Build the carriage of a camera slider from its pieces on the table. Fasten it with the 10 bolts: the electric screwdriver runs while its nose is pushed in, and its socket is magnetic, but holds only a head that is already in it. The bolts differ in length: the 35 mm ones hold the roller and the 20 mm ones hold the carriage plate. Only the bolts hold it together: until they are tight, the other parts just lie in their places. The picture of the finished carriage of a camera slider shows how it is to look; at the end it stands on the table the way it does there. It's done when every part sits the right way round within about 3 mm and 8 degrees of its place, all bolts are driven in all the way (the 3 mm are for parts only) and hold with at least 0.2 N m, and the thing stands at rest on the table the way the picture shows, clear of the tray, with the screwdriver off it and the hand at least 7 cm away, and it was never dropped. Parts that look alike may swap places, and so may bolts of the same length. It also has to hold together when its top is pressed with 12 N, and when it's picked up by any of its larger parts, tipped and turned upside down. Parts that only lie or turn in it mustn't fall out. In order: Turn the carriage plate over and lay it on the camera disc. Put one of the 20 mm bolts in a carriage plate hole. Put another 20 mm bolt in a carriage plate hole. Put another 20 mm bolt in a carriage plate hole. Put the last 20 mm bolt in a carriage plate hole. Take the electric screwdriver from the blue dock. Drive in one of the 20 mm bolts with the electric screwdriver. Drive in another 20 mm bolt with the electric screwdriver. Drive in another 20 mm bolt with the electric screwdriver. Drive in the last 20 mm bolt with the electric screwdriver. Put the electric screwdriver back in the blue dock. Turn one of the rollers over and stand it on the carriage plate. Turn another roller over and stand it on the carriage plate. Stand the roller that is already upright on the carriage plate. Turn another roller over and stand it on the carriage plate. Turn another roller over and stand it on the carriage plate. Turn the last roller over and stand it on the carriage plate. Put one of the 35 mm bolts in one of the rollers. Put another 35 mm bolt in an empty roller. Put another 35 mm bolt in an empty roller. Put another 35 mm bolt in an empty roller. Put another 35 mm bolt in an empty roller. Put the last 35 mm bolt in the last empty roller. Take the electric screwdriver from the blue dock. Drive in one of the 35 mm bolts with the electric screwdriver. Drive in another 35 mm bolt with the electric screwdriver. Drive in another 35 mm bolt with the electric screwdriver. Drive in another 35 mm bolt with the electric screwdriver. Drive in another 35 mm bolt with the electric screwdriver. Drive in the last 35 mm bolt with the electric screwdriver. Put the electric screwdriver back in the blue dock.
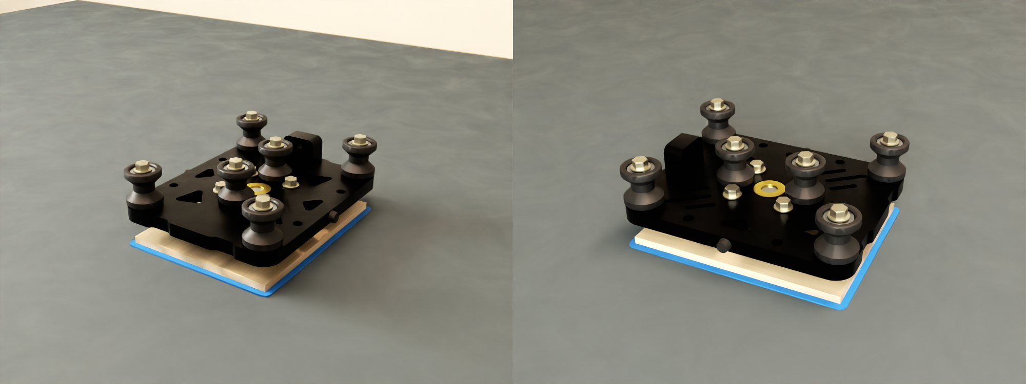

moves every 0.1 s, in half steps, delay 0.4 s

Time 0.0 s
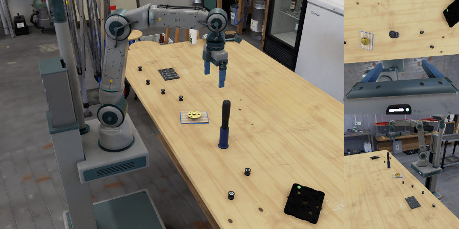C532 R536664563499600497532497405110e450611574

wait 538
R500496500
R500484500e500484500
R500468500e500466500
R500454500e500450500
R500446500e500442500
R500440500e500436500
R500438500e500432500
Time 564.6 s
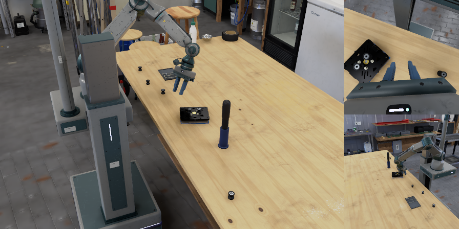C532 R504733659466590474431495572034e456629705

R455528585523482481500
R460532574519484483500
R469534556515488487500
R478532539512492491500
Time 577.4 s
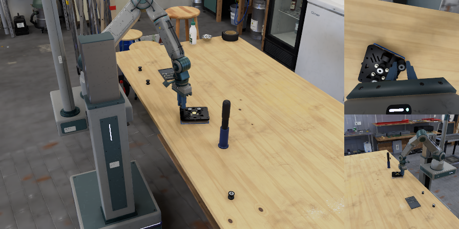C532 R509745643501600504448497585023e464618681

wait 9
R500500500500500500515
R500500500500500500507
hold
hold
hold
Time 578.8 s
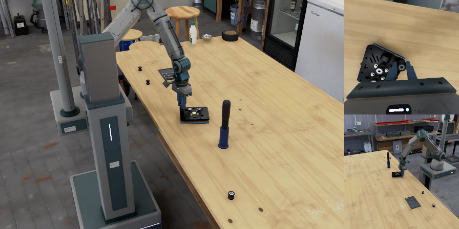C532 R509746644501600504448497585023e464618681

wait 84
R500498500
R500492498
R498482500
R496472506498498502500
R493466518496496502500
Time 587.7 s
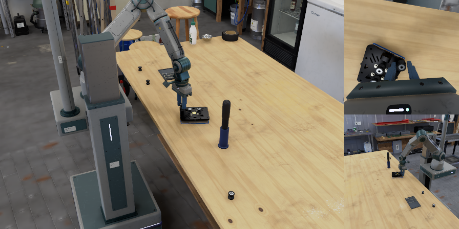C532 R509746644501600504448497585030e464618681

R484464537494490504500
R477466555490486507500
R470472576486482509500
R465482590485478511505
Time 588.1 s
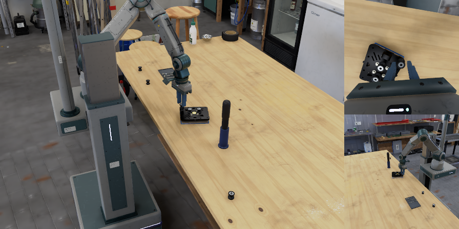C532 R509741644501600503447498585030e462616682

R463488596483476513500
R465494598483476511500e440516567
R465496600483476511500
R463498600485476511500
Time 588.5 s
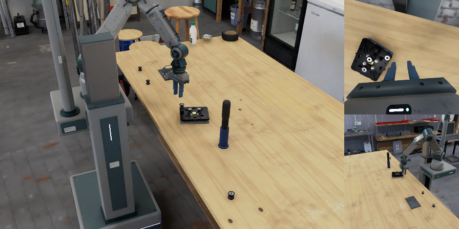C532 R504735658496600496438501579030e451614692

R459500596485478511500
R455502593485478511500
R447504589485476513500
R443508589485476513500
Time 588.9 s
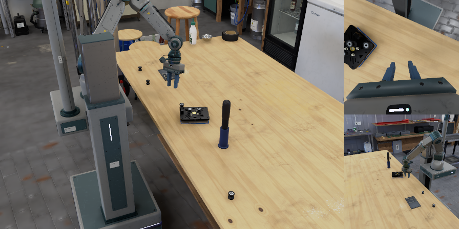C532 R497733678490598482425505566035e438616706

R441510587485478511500
R439512585485478511500
R432514582485478511500
R432520574485478511500
